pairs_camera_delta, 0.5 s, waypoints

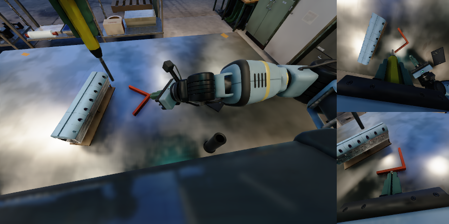R -57 -64 451, -69 0 72, 47 -76 45, 2. L -200 -197 268, 1 52 85, 99 -15 8, 30. Base. Camera 1212, 0 -52 -85

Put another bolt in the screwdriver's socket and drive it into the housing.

R: position x=-65 y=-18 z=-32 rotation rx=+3.3 ry=-30.3 rz=-17.9 grip=-2 | L: position x=+0 y=+0 z=+0 rotation rx=-0.1 ry=+0.0 rz=+0.1 grip=-29
